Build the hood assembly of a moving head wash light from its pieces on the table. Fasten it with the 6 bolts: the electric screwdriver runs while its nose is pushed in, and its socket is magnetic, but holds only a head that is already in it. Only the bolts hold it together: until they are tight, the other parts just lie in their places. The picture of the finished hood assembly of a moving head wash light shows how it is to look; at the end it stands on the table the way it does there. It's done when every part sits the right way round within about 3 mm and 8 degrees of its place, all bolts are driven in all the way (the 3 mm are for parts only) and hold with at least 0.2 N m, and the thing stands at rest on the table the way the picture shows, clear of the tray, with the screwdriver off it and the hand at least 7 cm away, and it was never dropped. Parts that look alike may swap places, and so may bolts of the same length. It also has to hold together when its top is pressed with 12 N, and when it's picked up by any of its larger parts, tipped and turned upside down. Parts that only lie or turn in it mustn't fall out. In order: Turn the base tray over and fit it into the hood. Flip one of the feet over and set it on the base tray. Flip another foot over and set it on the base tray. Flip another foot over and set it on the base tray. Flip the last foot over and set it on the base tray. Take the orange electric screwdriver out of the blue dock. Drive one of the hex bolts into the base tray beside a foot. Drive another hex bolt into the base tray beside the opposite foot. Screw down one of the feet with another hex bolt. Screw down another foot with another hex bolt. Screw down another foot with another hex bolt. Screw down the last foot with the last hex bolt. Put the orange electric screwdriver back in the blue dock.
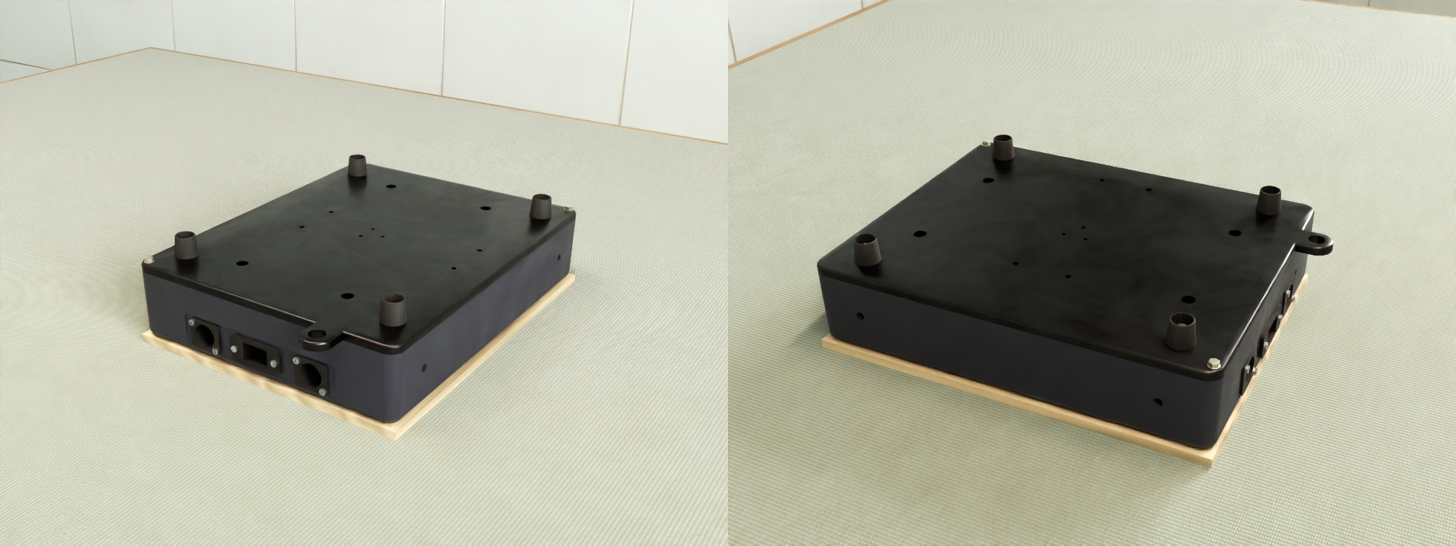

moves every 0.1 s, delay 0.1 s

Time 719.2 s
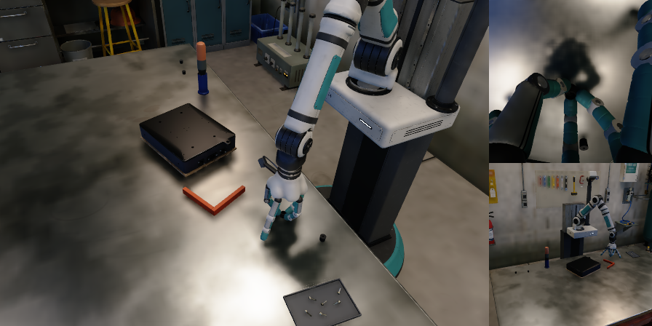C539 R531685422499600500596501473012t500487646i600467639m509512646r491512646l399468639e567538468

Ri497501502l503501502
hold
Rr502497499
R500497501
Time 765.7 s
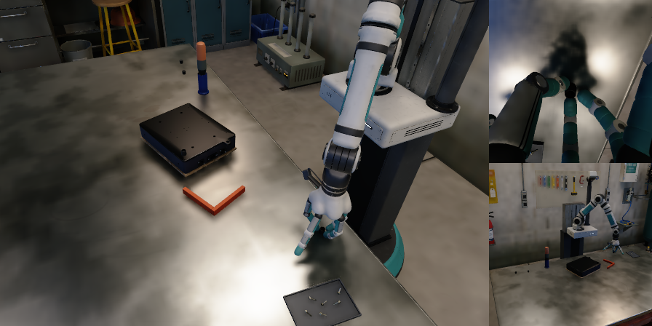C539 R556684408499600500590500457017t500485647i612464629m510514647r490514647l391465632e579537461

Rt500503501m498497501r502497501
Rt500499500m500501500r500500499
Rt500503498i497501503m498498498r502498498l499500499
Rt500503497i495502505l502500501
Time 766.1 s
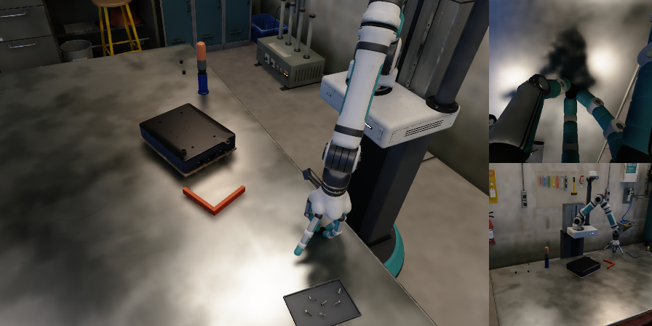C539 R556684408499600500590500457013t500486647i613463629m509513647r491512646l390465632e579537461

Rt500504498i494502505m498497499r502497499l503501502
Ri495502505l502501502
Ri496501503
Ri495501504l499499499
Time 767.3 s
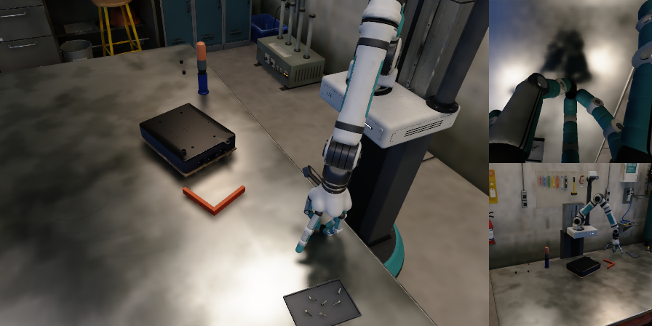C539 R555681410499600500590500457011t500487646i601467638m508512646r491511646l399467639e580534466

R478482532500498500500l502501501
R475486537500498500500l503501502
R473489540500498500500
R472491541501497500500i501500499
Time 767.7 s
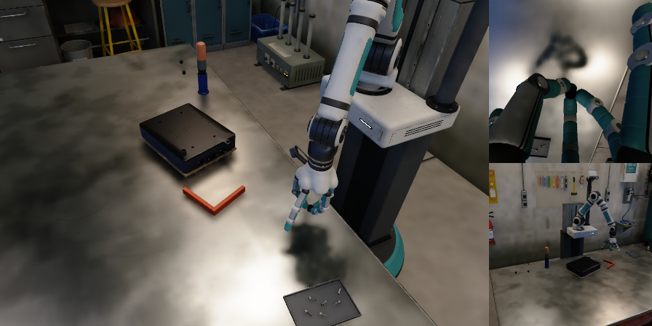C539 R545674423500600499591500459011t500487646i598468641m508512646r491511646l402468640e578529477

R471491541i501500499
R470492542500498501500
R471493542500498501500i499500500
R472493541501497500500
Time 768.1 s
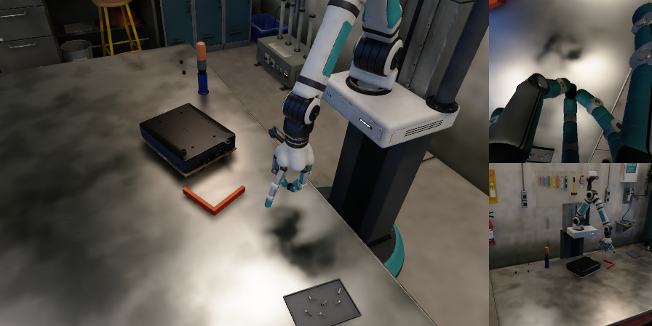C539 R532670441500600499593500462011t500487646i599468640m508512646r491511646l403468641e575526486

R472492541501497500500m499498499
R472492541
R472491541500498501500
R472491541501498501500
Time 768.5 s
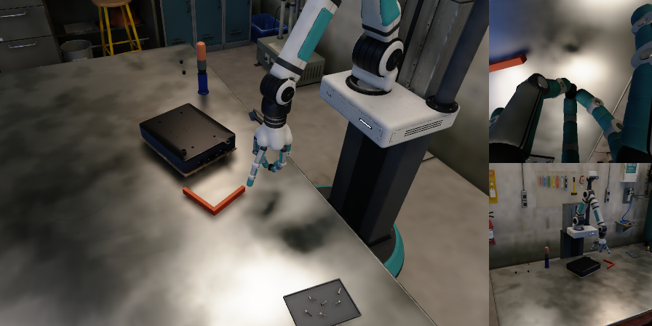C539 R520667458500600500594500465011t500487646i597468640m509512646r491511646l403468641e573525494

R471490541501498501500
R470490540501498500500
R470491540500497500500
R471493540
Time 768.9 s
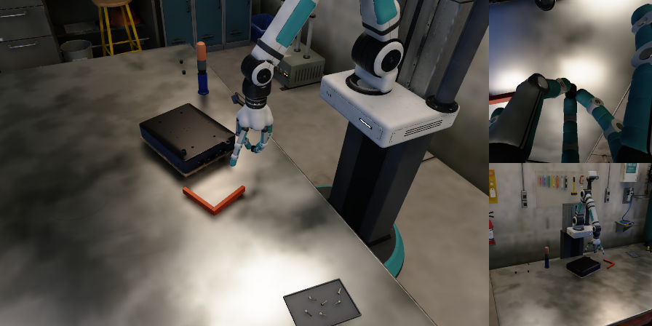C539 R507663475500600500595500468011t500487646i597468640m509512646r491511646l403468641e569525500

R472493541501498501500
R474493540501498501500
R476495536501498501500
R480499527
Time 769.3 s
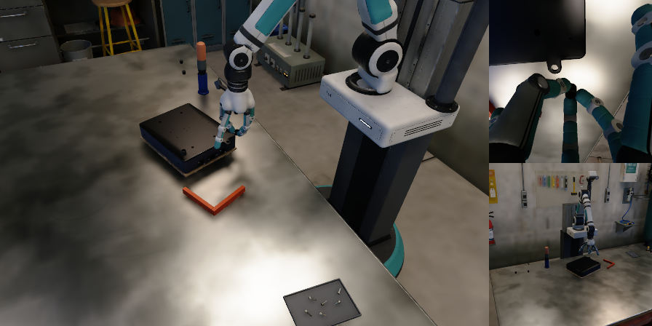C539 R497661490500600500596500471011t500487646i597468640m509512646r491511646l403468641e566525505

R489504515500499500500
R497506506
R500503502
hold
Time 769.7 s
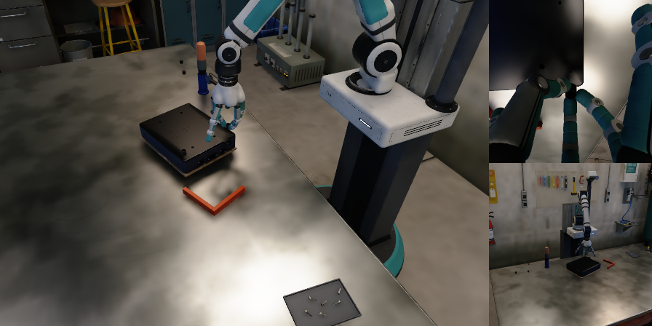C539 R491662497500600500596500473011t500487646i597468640m509511646r491511646l403468641e562527507

hold
hold
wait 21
R499503502
R498507504
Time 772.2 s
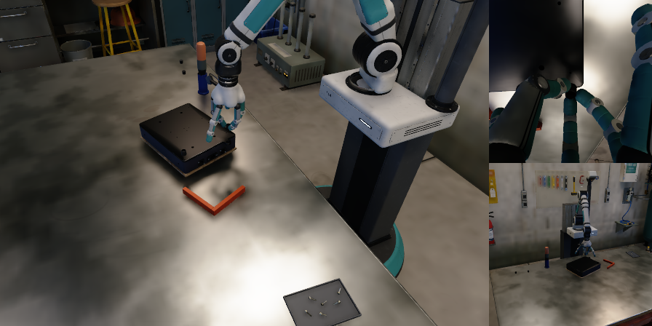C539 R491663497500600500596500473011t500487646i597468640m509511646r491511646l403468641e562527507

R497510505
R497511505
R498509504
R500505503
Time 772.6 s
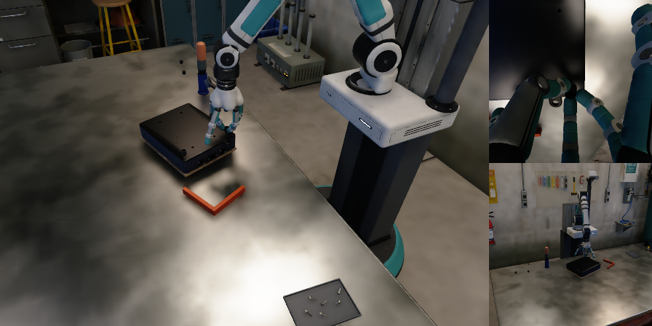C539 R489667499500600500596500473011t500487646i597468640m509511646r491511646l403468641e558530507

R501504501
R501503500
R500502500
hold
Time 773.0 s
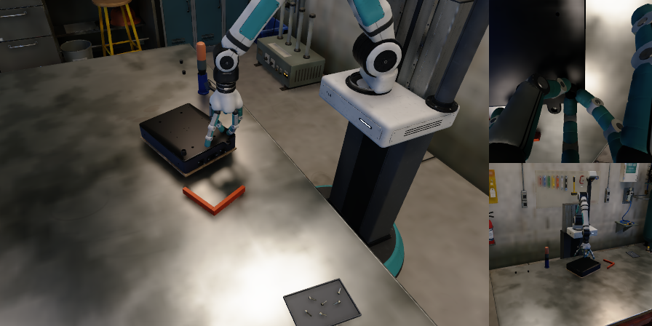C539 R489669499500600500596500473011t500487646i597468640m509512646r491511646l403468641e557530507

Rt500503498m498498498
Rm498498499
R501499501
Rt500502499m499499499
Rt500501500m500500499r500499500
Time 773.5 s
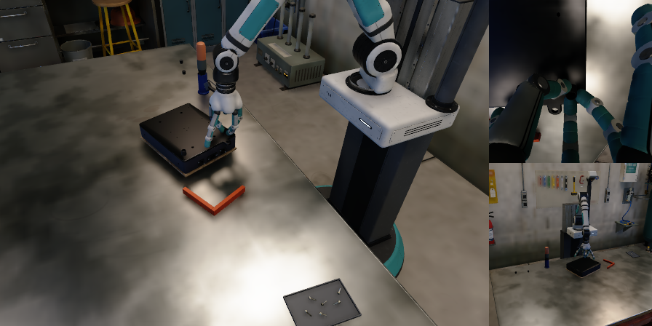C539 R489669499500600500596500473009t500488645i597468640m508511646r492511646l403468641e556530507

Rt500499500r500501500
Rm501501500
Rt500499500r499501500
Rt500499500m501501500r499501500
Rt500495500i506498496m503504500r497504500l494498496
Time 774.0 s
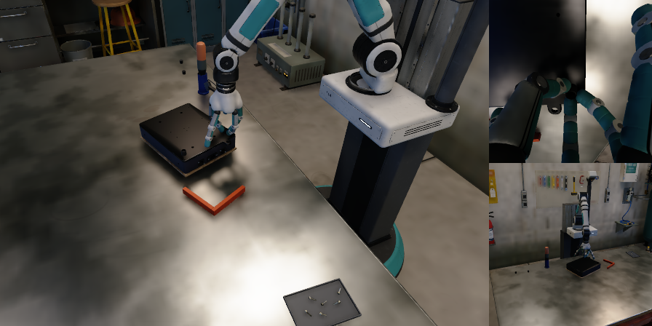C539 R489669500500600500596500473013t500487646i597468640m509512645r491512646l403468641e557530507

Rt500493501i509497494m503505501r497505501l490497493
Rt500494501i510497493r497505501l488496491
Rt500496501i508497494l491497493
Ri507498495l494498495
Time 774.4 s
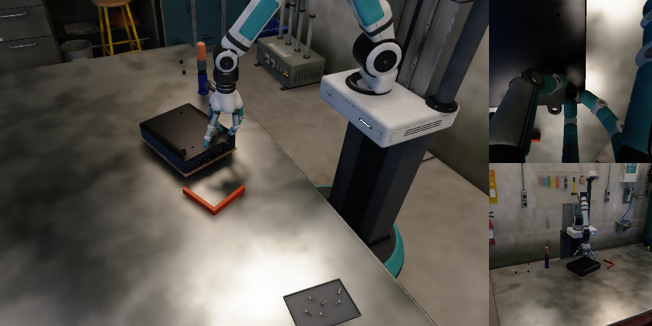C539 R489669500500600500596500473024t500480646i607465634m512516646r488516646l392465634e557530507

Rr499501500l497499497
Ri502500498r499501500
Ri501500499l499500499
Ri503499497l497499497
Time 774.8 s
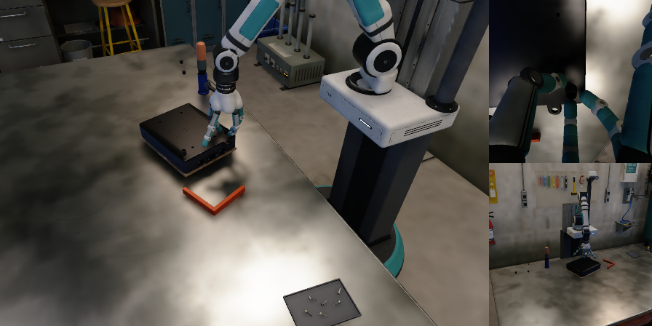C539 R489669500500600500596500473026t500479647i611464631m512517646r487518647l389464631e557530507

hold
hold
hold
hold
Rt500499500
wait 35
R501498500
R501493500
R501487500
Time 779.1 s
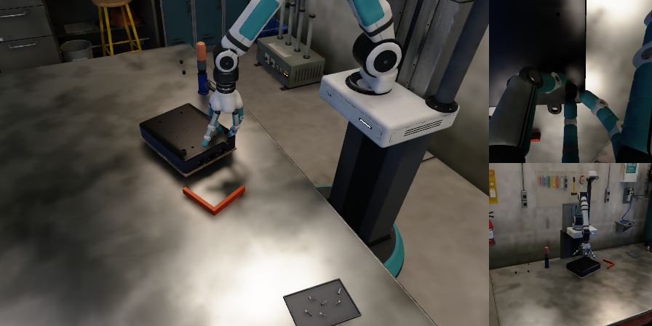C539 R489669499500600500596500473027t500478647i612464630m512517646r487518647l389464631e557530507

R501481501
R501479501
R500482501
R500486501
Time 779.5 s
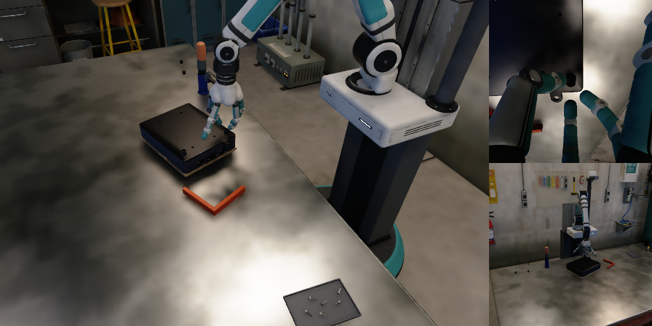C539 R489661499499600500596501473027t500478647i612464630m512517646r487518647l389464631e562527508

R500486501
R500481501
R501469501
R502459501
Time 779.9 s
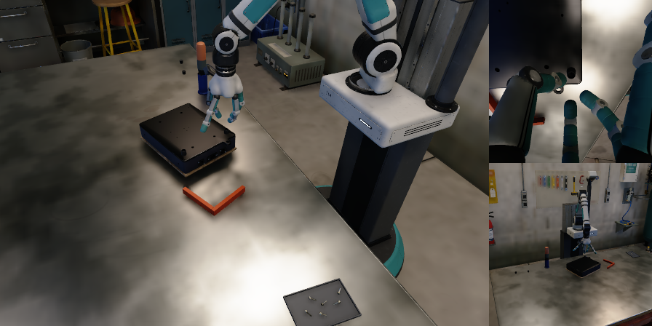C539 R489652500499600500596501473027t500478647i612464630m512517646r487518647l389464631e568525508

R501452501
R500451501
R500454500
R500461500
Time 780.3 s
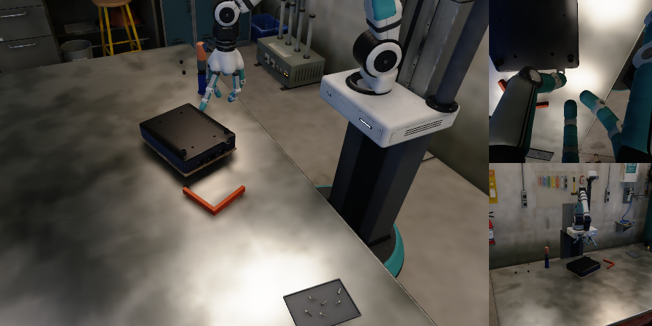C539 R489632500499600500596501473027t500478647i612464630m512517646r487518647l389464631e579521509

R501473500
R501484501
hold
hold
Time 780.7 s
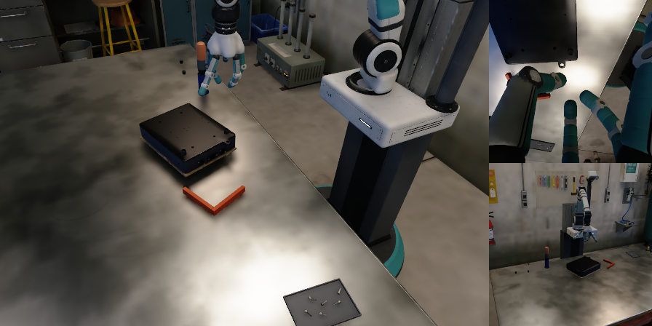C539 R489624500499600500596501472027t500478647i612464630m512517646r487518647l389464631e582520510

hold
hold
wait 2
B500496500
B500486500
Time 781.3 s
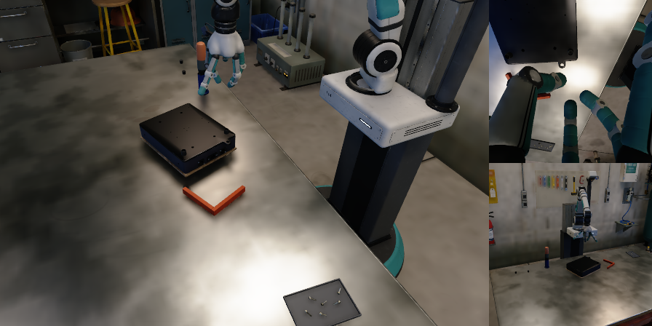C539 R489624500499600500596501472027t500478647i612464630m512517646r487518647l389464631e581520510

B499473500
R499499504500500500500 B499460500
B499450500
B499442500
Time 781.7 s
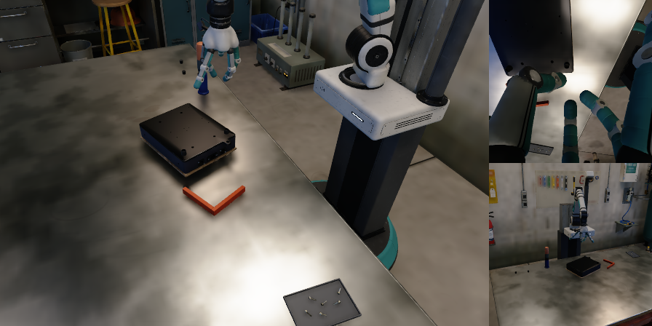C539 R484624512499600501596501473027t500478647i612464630m512517646r487518647l389464631e578520519

R501500500 B499438500
B499436500
B498436500
B498439500
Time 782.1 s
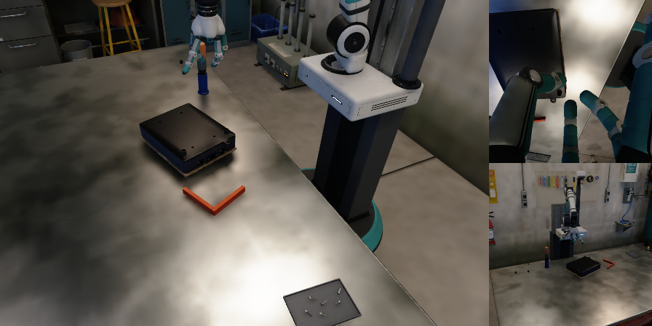C539 R474624536499600501596501473027t500478647i612464630m512517646r487518647l389464631e568520543

B499445500
B499454500
B499465500
B499477500
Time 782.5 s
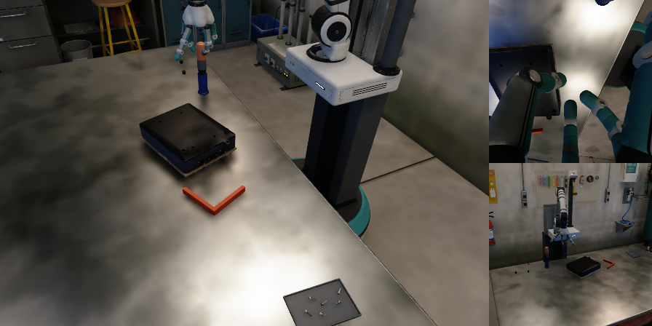C539 R465624558500600500596500473027t500478647i612464630m512517646r487518647l389464631e557520568

B500489500
hold
hold
hold
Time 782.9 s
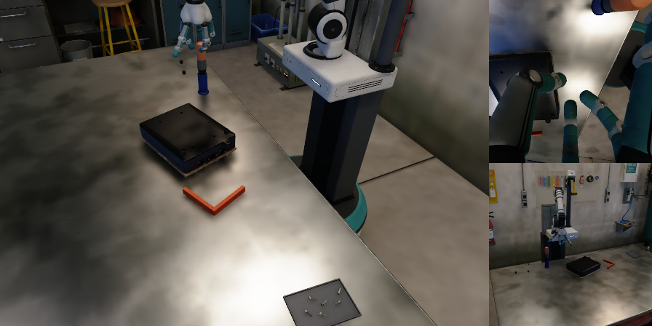C539 R464624560499600501596501473027t500478647i612464630m512517646r487518647l389464631e556520570

hold
hold
hold
hold
hold
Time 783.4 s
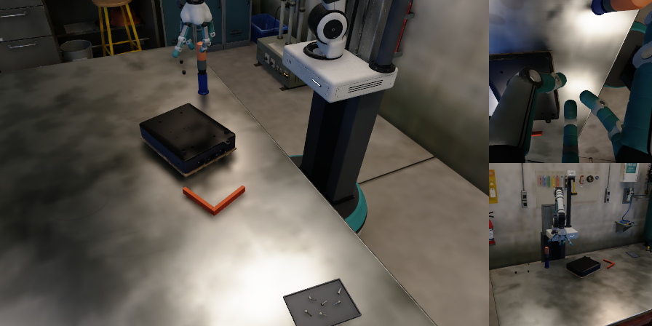C539 R464624560499600501596501473027t500478647i612464630m512517646r487518647l389464631e556520570

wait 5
R500499503m501501500
R499499508500501500500
R496499517500503500500
R492500529500504500500
R489500539500505500500
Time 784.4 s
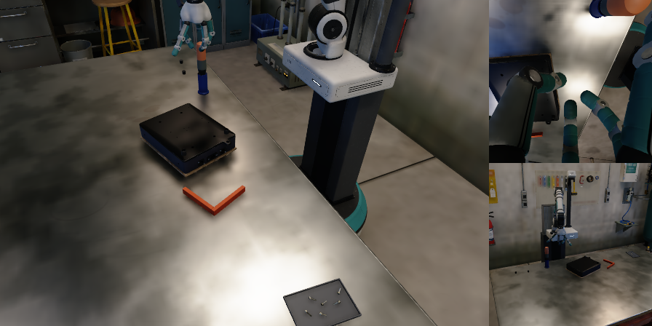C539 R462624565499600501595501470028t500478647i612464630m513518646r487518647l389464631e555520571

R488500546500506500500
R487500550500507500500
R485501552500508500500
R484501553501508500500
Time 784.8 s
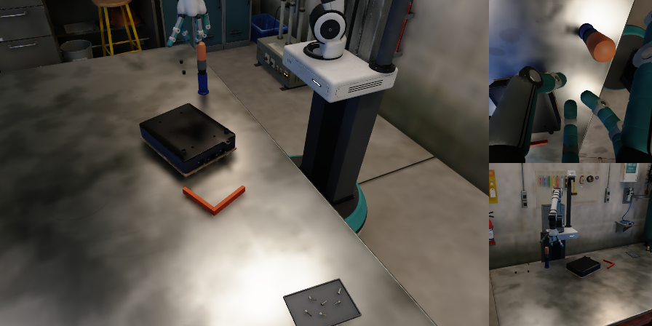C539 R457624582500600500593500463028t500478647i612464630m513518646r487518647l389464631e550521575

R484500552501507501500
R485499551501507501500
R485502551501508500500
R485509549501508500500
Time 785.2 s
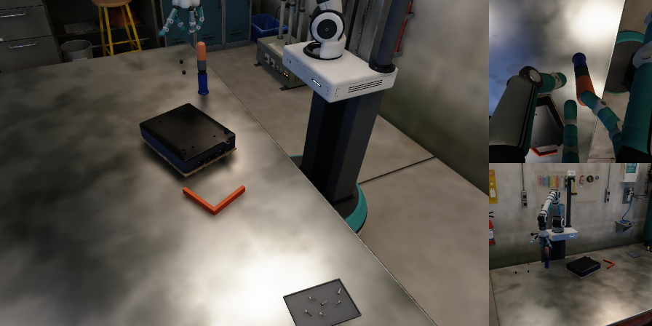C539 R450625607500600500587500451028t500478647i612464630m513518646r487518647l389464631e540526583

R487521544500509500500
R489532536500509501500
R493542526501508501500
R497547518501508501500
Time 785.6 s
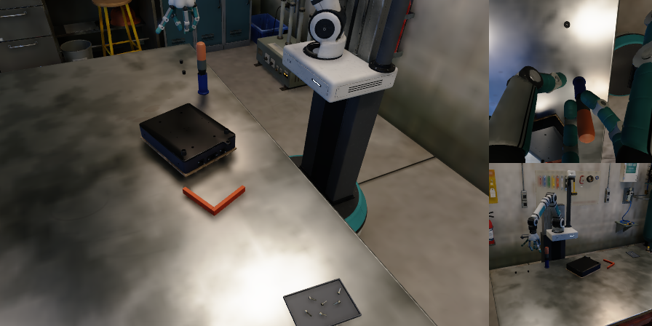C539 R444633623500600500581500441028t500478647i612464630m513518646r487518647l389464631e532532590

R498551512501508500500
R498551510501507500500
R498547508500506501500
R499539507500506501500
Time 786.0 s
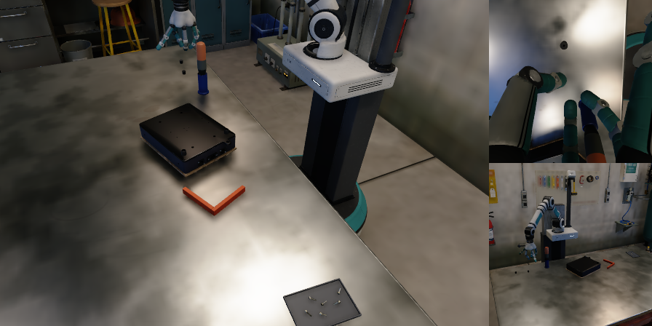C539 R442657630501600501573500432028t500478647i612464630m513518646r487518647l389464631e521542596

R500526505501504501500
R500515504501502501500
hold
R501501500500501500500
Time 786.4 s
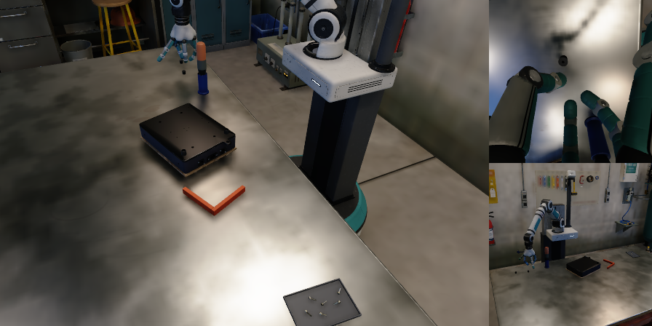C539 R442667632500600501570501428028t500478647i612464630m513518646r487518647l389464631e518545598

hold
hold
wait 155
R501499500
R500500500499501500500
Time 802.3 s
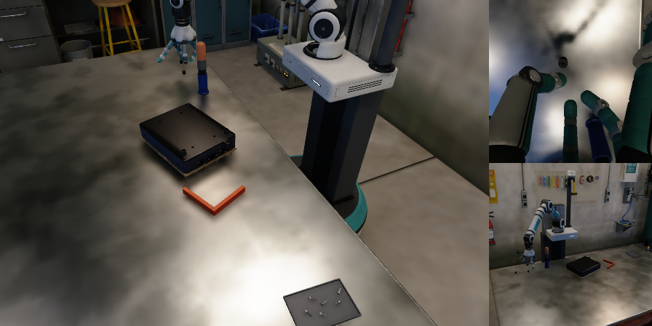C539 R442668632500600501569501428028t500478647i612464630m513518646r487518647l389464631e517546598

R500502500497503498500
R499505501494507496500
R498508502492510494500
R497511503489513493500
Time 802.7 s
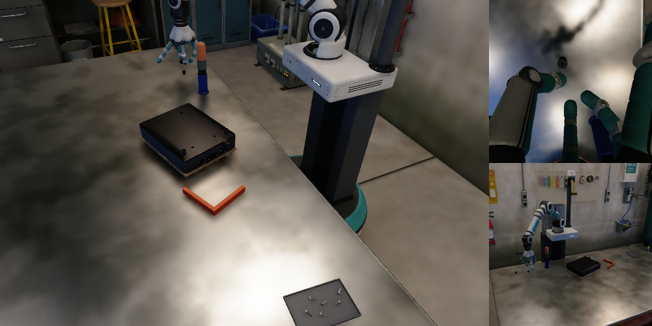C539 R441670632504600495564493423028t500478647i612464630m513518646r487518647l389464631e515548600

R496513502487515492500
R497512502486514492500
R498511502487512493500
R499508502491508495500
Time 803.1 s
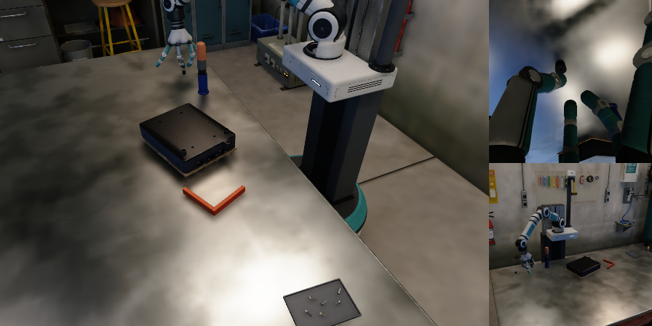C539 R439675632513596475545472415028t500478647i612464630m513518646r487518647l389464631e509560607

R500505501494505497500
R500501499497503498500
hold
hold
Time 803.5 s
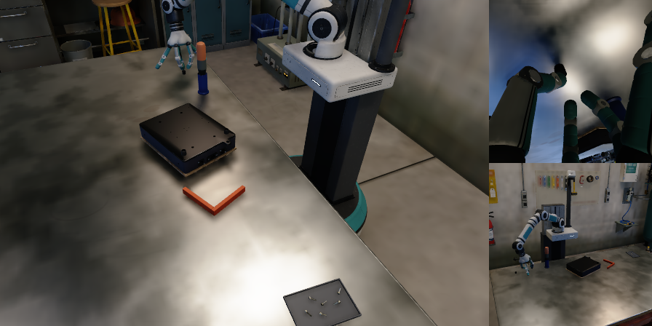C539 R439677633515593466537463415028t500478647i612464630m513518646r487518647l389464631e507568611

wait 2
R501500500
R501502500
R501504500
R501504500
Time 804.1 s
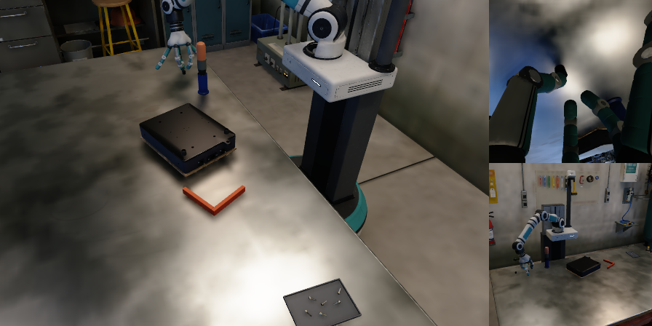C539 R439679633515593467537463415028t500478647i612464630m513518646r487518647l389464631e506569611

R502502500
R502501500500500501500
R502502500
hold
